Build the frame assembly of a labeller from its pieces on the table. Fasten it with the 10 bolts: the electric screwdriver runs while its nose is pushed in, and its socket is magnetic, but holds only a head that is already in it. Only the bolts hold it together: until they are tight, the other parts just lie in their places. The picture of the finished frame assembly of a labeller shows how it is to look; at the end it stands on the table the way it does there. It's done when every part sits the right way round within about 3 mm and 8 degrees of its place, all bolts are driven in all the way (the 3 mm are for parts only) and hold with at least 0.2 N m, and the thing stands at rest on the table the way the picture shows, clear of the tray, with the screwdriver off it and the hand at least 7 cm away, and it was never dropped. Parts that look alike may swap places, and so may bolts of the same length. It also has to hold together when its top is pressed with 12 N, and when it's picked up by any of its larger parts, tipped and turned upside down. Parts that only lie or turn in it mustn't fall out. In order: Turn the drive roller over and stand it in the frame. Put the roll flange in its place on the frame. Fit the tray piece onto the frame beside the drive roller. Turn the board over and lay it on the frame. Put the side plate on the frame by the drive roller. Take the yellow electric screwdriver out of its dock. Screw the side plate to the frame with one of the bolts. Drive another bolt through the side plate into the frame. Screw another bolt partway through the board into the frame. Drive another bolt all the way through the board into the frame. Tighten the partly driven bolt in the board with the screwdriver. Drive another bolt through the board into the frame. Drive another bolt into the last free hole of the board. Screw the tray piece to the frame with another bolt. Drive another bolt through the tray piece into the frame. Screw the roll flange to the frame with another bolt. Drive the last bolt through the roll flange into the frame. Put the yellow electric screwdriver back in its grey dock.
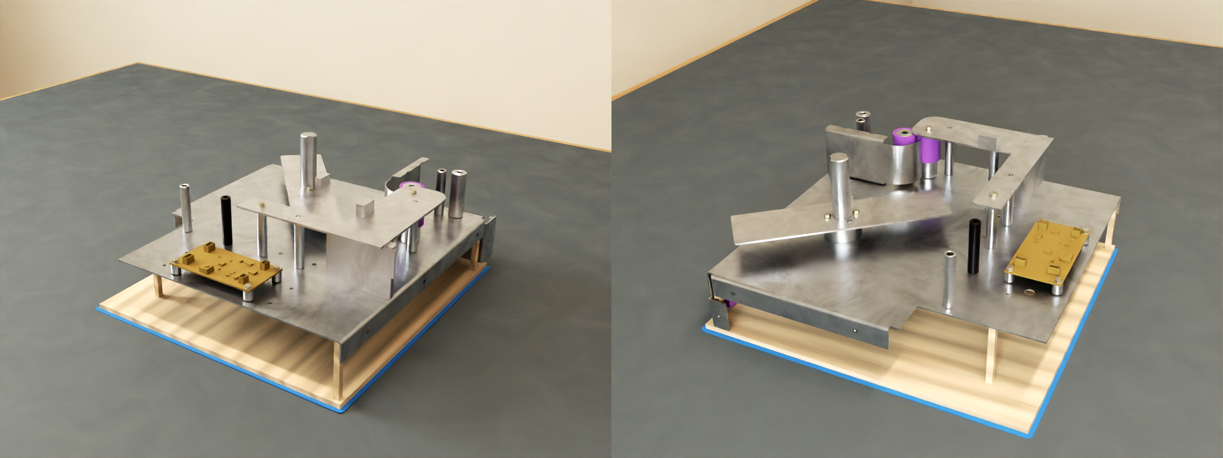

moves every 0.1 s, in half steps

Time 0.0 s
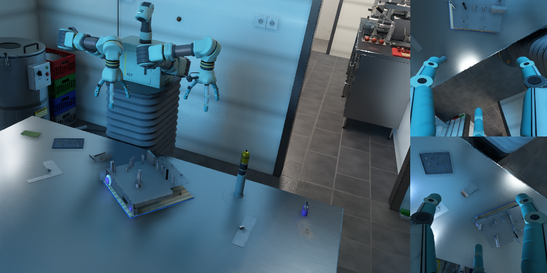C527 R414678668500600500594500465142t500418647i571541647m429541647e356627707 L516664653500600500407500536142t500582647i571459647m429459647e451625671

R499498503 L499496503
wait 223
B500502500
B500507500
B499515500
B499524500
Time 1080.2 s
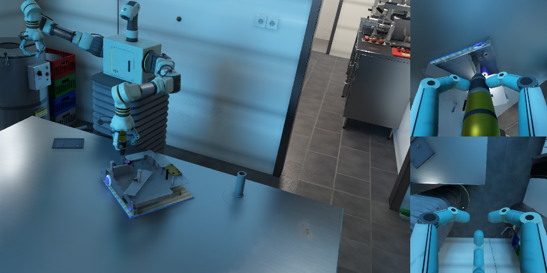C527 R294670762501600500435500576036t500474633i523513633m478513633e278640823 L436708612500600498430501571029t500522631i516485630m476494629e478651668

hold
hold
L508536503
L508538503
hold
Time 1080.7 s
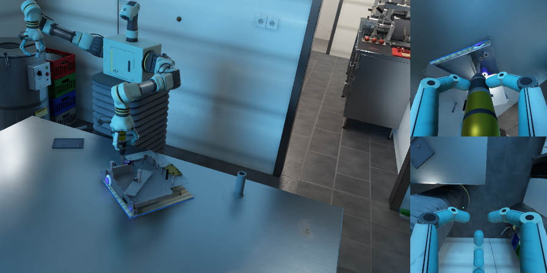C527 R294670762501600500435500576036t500474633i523513633m478513633e278640823 L435708612500600499430501572029t500522631i516485630m476494629e478648669

hold
hold
hold
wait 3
Li481516485
hold
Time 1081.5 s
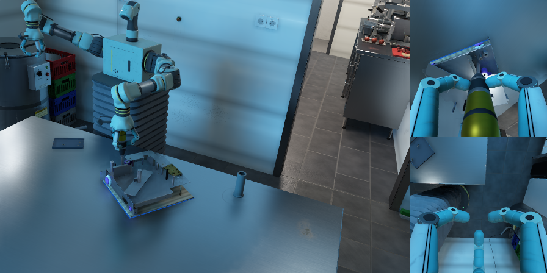C527 R294670762501600500435500576036t500474633i523513633m478513633e279640823 L435708612500600498430501572029t500522631i516486630m477493629e478648669

hold
hold
hold
hold
hold
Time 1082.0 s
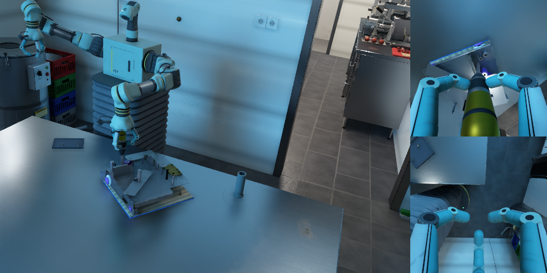C527 R294670762501600500435500576036t500474633i523513633m478513633e279640823 L435708612500600498430501572029t500522631i517486630m477493629e478648669

hold
hold
hold
hold
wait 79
L509536500
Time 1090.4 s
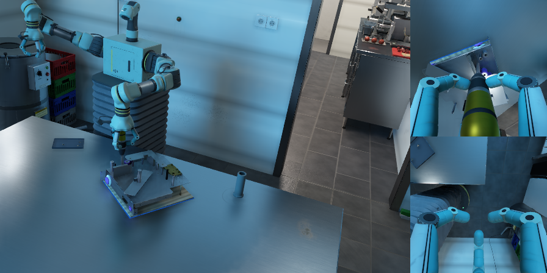C527 R294670762501600500435500576036t500474633i523513633m478513633e279640823 L435708612500600499430501572029t500522631i517486630m478493629e478648669

L509532500
L509526500
L508518503
L508506503
L506496503
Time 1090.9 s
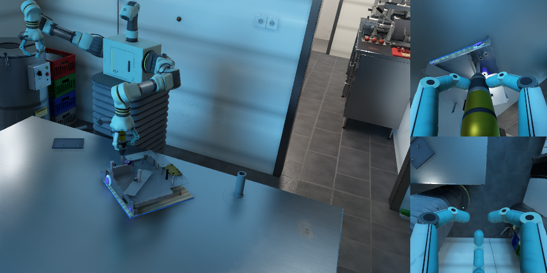C527 R294670761501600500435500576036t500474633i523513633m478513633e279640823 L436708612500600499430500572029t500522631i518487630m478493630e478648669

L505480504
L502462508i479515484
L501442511
L496414514t500485489i478514482m521509484
L490406523500506500500i477514481m520510484
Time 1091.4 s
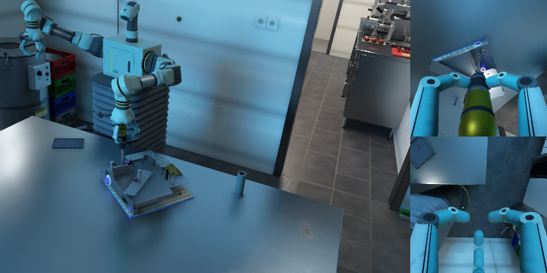C527 R295669761500600500435500576036t500474633i523513633m478513633e279641823 L436698613500600500430500572028t500522632i518488632m480491631e478643670

L471422540500514500500
L451452557502524499500t500485490
L433488576502532499500
L423514586503538501500
L419528592503542501500
